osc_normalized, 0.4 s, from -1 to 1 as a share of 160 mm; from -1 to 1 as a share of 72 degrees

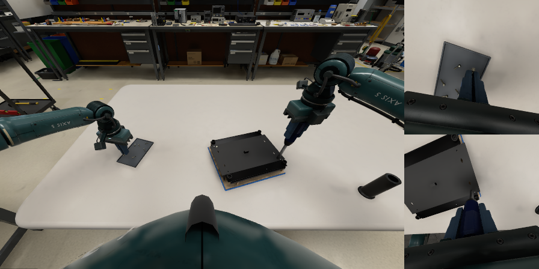R 450 -304 952, 0 0 -100, 17 -99 0, 29. L 496 335 799, 0 0 -100, 20 98 0, 2. Base. Head 0 45. Camera 110 1 1288, 71 0 -71, 0 -100 0

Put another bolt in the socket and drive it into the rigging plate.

[-0.003, 0.002, 0.050, 0.000, 0.000, 0.000, 1.00, -0.009, -0.116, 0.080, -0.120, 0.034, 0.138, 0.90, 0.000, 0.000, 0.000, 0.000, 0.000]
